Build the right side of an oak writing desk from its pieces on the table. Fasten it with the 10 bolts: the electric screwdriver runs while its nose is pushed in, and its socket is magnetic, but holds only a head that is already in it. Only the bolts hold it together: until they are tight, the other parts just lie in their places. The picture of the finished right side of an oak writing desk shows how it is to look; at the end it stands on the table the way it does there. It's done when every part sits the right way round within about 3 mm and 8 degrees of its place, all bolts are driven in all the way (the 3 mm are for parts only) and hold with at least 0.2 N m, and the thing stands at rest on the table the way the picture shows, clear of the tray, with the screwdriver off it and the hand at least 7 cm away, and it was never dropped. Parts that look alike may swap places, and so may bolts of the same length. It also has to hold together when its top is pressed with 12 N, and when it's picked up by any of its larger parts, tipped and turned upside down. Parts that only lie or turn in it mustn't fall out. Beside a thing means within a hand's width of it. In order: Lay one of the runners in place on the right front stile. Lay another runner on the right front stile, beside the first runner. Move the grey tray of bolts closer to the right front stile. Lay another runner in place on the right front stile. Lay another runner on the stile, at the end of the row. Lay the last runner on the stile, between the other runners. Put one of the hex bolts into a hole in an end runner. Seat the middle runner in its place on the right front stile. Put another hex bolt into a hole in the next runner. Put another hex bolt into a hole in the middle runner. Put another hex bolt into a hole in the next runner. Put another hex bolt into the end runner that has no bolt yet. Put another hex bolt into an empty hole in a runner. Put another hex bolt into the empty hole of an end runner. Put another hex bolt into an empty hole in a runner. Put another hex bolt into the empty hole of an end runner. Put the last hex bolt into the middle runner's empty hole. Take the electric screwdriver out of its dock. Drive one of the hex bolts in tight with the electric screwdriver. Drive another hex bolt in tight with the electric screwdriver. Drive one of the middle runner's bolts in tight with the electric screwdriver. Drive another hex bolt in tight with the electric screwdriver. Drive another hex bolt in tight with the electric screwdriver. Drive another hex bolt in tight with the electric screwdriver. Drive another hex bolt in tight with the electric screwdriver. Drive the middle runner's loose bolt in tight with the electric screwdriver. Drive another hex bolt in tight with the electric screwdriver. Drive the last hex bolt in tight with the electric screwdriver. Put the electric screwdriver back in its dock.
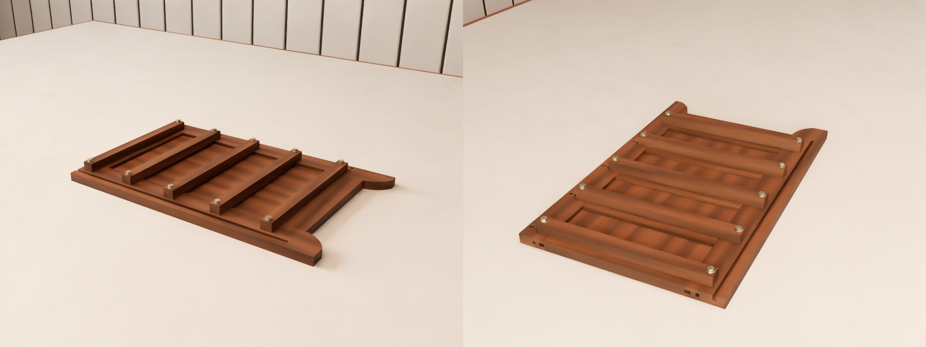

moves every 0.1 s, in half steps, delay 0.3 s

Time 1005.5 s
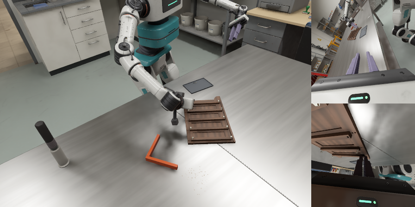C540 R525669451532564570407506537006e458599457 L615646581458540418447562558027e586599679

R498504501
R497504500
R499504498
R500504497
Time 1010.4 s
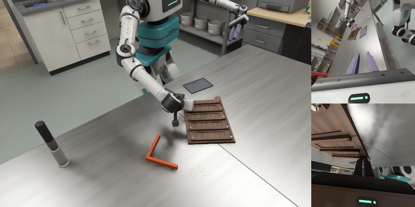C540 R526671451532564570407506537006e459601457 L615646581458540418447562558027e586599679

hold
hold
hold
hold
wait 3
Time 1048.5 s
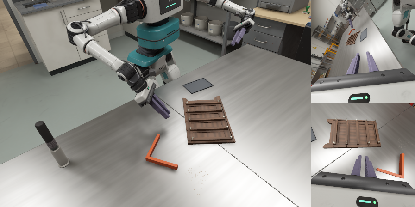C540 R494659421558580484477497403014e407579474 L612646560445540427458563566027e596603665

R507500501500498500500 L503500505500498500500 B500500451
R532500496500494500500 L511500523500494500500 B500500466
R555500489500490500500 L520500539500490500500 B500500483
R571500485500488500500 L525500551500488500500
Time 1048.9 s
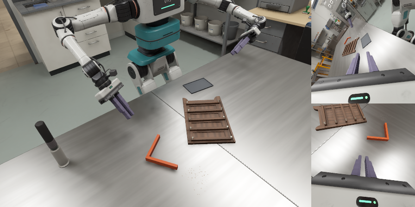C540 R455659424553580471455497411014e382579498 L602646531430541442475562574027e610606634

R567500490500488500500 L523500547500488500500
R546500493 L515500533498492499500
R521500497500498500500 L507500516
R507500500500498500500 L501500506499498502500
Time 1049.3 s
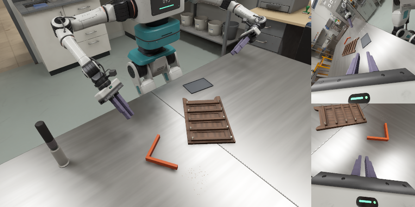C540 R462659423554580473459497409014e383578495 L604646536432541439472562573027e612601638

hold
hold
L500500500
R501500498
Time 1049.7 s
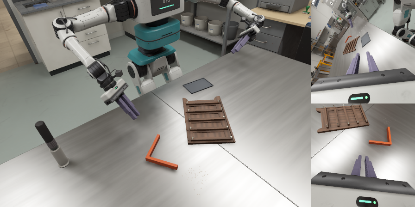C540 R464659422555580474461497408014e385578493 L605646538433540437470563572027e611600640

L502500501
R499500502 L500500500
R499500502
hold
hold
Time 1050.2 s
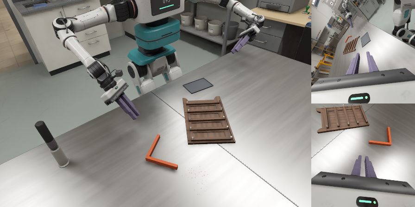C540 R465659422555580474461497408014e385578493 L605646538433540437470563572027e611600640

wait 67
R496500500 L498500496
R478494494500502500500 L487500480502498501500
R456488487498506499540 L474502458503496502473
R434482481498512496540 L461506438509492505500
R419478476496518495540 L450506425514488508500
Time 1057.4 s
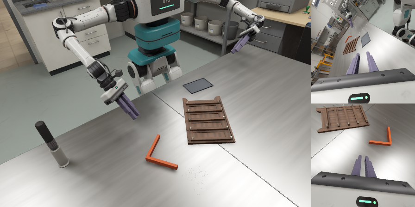C540 R464659422555580474461497408014e385578493 L605646538433540437470563572027e611600640

R409476472496520495540 L446504417516486508500
R406476470494522494540 L447504415516484508500
R404476469494522494540e479508541 L447504415515482509500
R404474469494522494540 L446506417515482509500
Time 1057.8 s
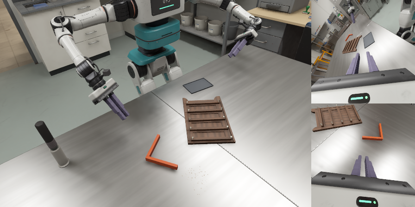C540 R451655418554578468453497412014e380578500 L597647525435541436463556574027e612604634

R405474472496522495540 L446506417515484509500
R405472472496522495529 L447506415515484509500
R406472470494522494500 L447506415516484508500e501502426
R404472469494522494500 L446506417516484508500
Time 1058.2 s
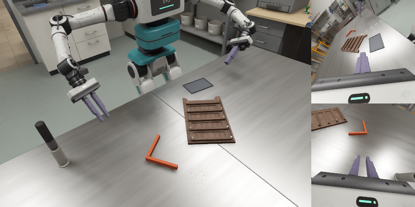C540 R429650412551574456438496421033e375579509 L585648506440545434451544575000e613609623

R405474467494522494500e496512510 L447508415515484509500
R406474465494522494500 L448512414517482511500
R408474459495524497500 L447512415516482508500
R414476453495522497500 L449512419516484508500
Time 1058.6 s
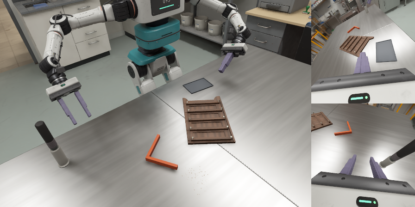C540 R406643404545569444425496434058e373581514 L571650484444550434438529573000e612611602

R439482446494520494500 L455516425514486508500
R471488437496518495500 L461522431512486507500
R502504436498512499500 L466528441513488506500
R526516436 L472530450511488505500
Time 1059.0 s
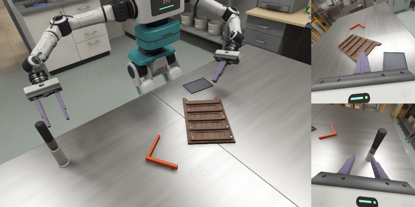C540 R386637395538565434415497448062e375581510 L559652466448554434428515568000e606610582

R530518441 L480536464510490506500
R524514446 L486538477509492505500
R518512455 L492538490505494503500
R515512465 L498536496502496501500
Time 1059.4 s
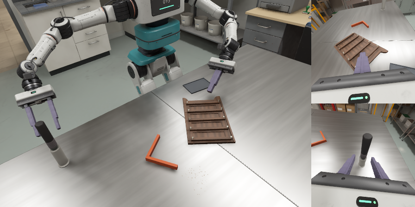C540 R387638383535564431411499454062e380580500 L552658454451557434423507563000e600610572

R510510476 L500528500
R508506484 L502518501
R504504490 L502514501
R502502497 L500514500
